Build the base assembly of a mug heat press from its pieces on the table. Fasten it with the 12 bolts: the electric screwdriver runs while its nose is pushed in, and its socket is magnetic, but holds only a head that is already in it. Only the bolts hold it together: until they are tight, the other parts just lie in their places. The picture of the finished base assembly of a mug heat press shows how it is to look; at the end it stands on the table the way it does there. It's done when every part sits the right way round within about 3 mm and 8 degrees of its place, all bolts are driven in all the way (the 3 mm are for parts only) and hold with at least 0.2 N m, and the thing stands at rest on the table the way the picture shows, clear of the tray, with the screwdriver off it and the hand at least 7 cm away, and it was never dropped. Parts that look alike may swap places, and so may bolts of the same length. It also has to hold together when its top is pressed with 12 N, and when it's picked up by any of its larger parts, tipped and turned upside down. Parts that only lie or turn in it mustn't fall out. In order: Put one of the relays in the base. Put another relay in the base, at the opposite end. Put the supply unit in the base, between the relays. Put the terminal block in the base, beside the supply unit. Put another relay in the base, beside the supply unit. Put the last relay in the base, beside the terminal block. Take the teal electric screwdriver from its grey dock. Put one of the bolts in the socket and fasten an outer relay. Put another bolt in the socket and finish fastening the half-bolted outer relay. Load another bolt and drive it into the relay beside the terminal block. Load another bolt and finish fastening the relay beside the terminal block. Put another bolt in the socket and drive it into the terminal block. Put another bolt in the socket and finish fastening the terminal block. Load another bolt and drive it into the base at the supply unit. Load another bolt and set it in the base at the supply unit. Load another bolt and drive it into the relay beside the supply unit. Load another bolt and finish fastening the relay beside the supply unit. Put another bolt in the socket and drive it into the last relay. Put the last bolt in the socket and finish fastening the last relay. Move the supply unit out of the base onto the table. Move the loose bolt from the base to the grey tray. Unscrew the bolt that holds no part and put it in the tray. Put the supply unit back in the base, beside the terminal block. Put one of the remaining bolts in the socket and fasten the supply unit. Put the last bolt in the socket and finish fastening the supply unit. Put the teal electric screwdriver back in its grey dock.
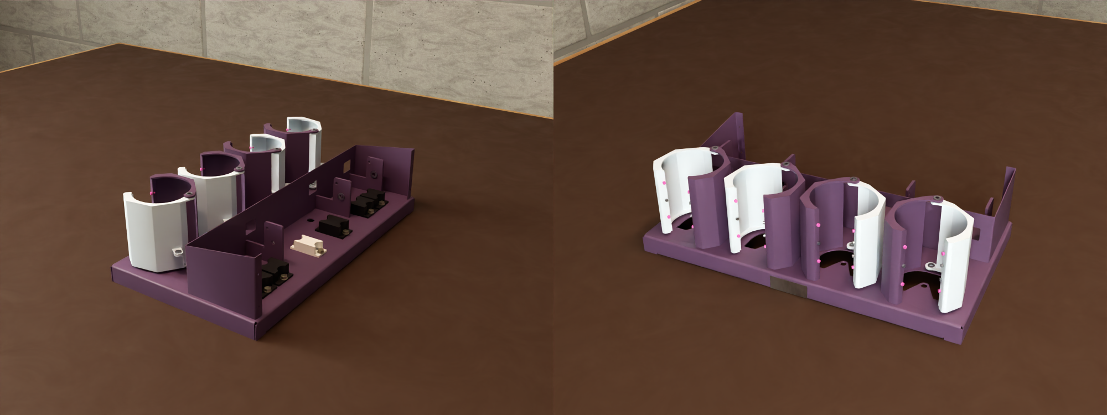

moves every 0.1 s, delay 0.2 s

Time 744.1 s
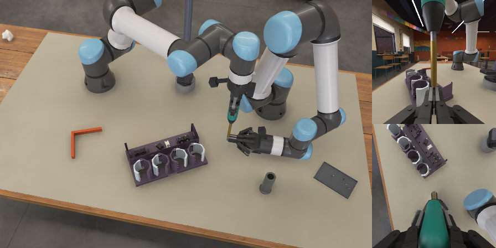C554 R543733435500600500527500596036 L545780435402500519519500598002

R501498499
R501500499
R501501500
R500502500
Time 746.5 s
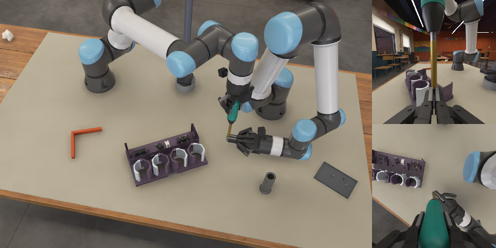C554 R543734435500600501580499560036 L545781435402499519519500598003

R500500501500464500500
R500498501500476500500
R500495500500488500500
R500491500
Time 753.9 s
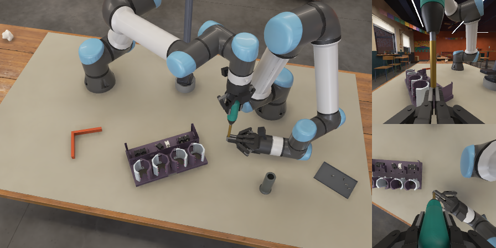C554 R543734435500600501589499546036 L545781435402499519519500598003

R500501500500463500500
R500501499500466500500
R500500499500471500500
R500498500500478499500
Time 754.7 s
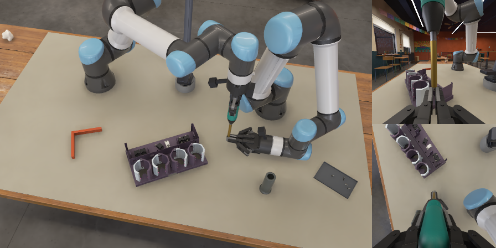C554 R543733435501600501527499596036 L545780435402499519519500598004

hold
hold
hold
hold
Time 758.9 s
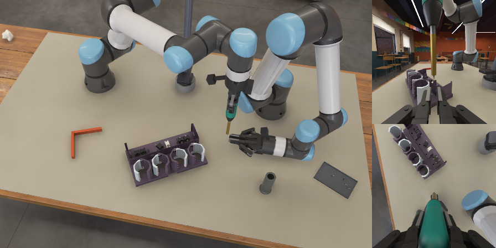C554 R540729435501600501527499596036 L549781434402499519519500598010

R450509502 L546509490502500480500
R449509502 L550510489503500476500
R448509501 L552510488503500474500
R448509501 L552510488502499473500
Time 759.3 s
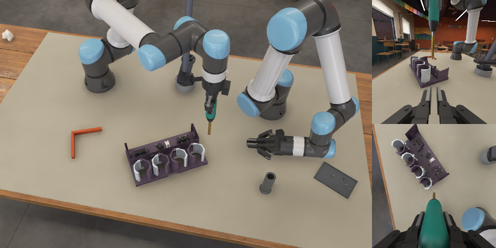C554 R521732436502600501527498596036 L568783430404521518517494598010

R449509501 L551510488501498473500
R449509502 L552510489501498473500
R450509502500500502500 L552510490501497473500
R451509502 L552510489501496473500
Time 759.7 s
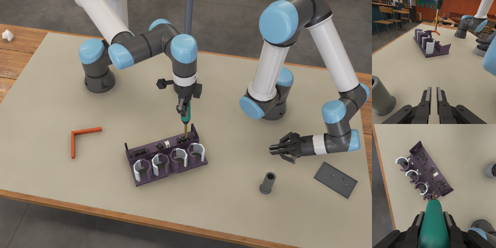C554 R498737436502600501527498596036 L590788425418555517510485598010

R453511502 L551510489500496473500
R460515502 L551509489500495473500
R473523501 L552509489499494473500
R485529500 L553509488498494473500
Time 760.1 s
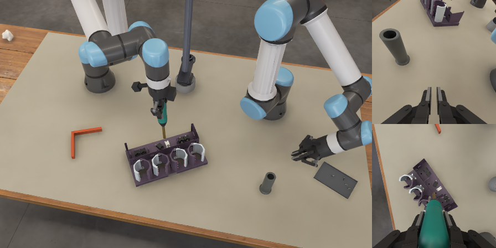C554 R477743437501600501527499596036 L613792421443581513498482598010

R494532500 L553509488498494474500
R498529500 L553508488497494474500
R500521501 L551508489496494474500
R500512501 L546510490496495477500
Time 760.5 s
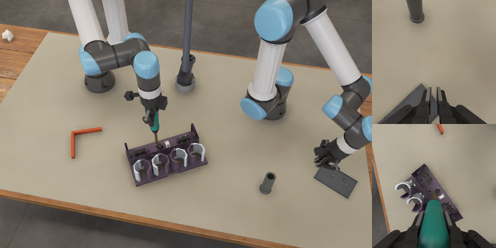C554 R471756438500600502527498596036 L636796415476597508483488598010

R500505500 L534517493497496482500
L521521496498497488500
L509519498
L502514499
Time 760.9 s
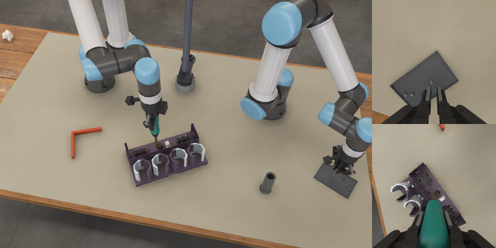C554 R471761438500600501527499596036 L653801412503600503474498597010

L500507500
hold
L500500500
hold
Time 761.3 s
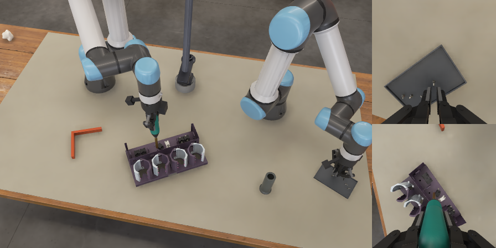C554 R471761438500600501527499596036 L654806412506600502473500596010

hold
hold
hold
hold
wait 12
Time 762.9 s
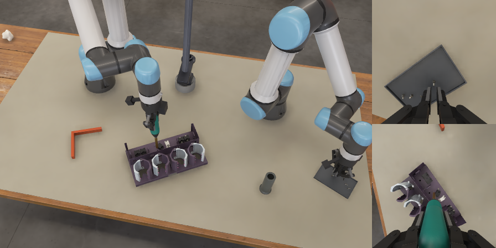C554 R471761438500600501527499596036 L654806412507600502473500596010

hold
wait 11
R501501500 L500501500
R501504499 L500504499500501499500
R501506498 L500507499500502499500
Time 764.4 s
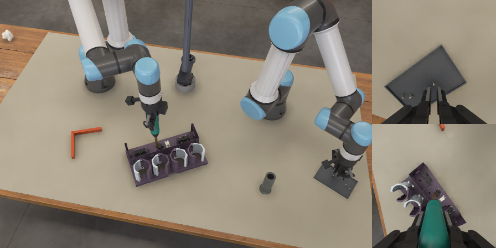C554 R471761438500600501527499596036 L654806412507600502473500596010

R500504498 L500506500
R499502500 L500504500
R498501500 L500502500
R499500501 L500502500
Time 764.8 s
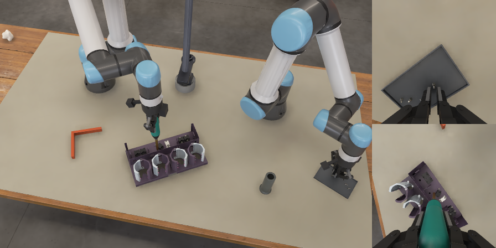C554 R472763437500600501527499596036 L654809412507600502475500597010

hold
R502499501 L500501500
R502499500
R501499499
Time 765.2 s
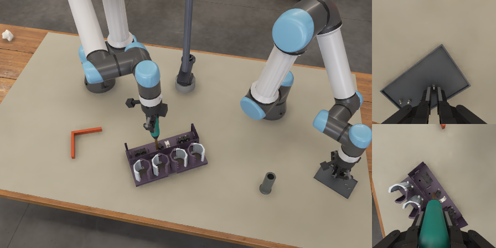C554 R471764438500600501527499596036 L654809411507600502475500597010

R499499498
R498499499
R499499501
hold
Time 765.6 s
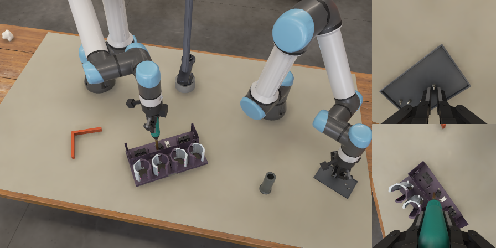C554 R471764437500600501527499596036 L654809411507600502475500597010

R501499501
R502499500
R501500499
hold
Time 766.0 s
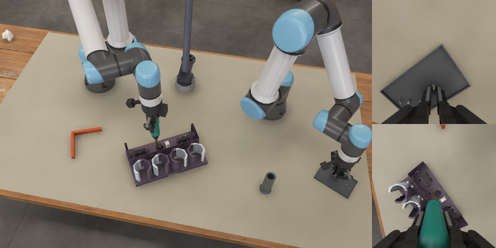C554 R472764438500600501527499596036 L654809412507600502475500597010

R498499499
R498499500
R499499501
R501499502
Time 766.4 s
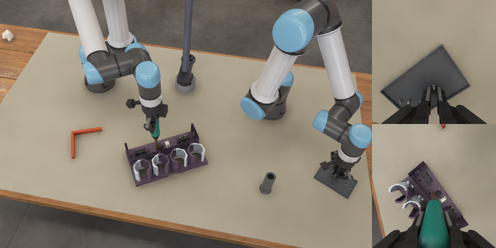C554 R471764437500600501527499596036 L654809412507600502475500597010

R501500500
hold
hold
hold
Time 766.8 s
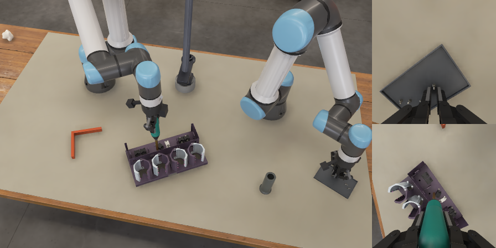C554 R471764437500600501527499596036 L654809411507600502475500597010

hold
hold
hold
hold
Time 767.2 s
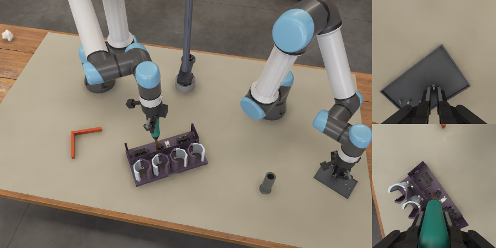C554 R471764437500600501527499596036 L654809411507600502475500597010

hold
hold
hold
hold
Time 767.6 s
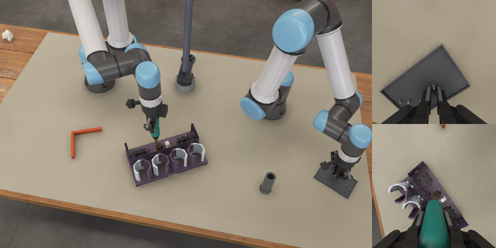C554 R471764437500600501527499596036 L654809411507600502475500597010

hold
hold
hold
hold
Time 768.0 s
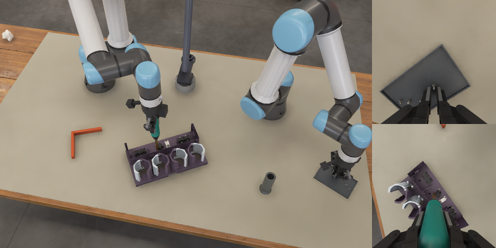C554 R471764437500600501527499596036 L654809411507600502475500597010

hold
hold
hold
L500500500500500500490
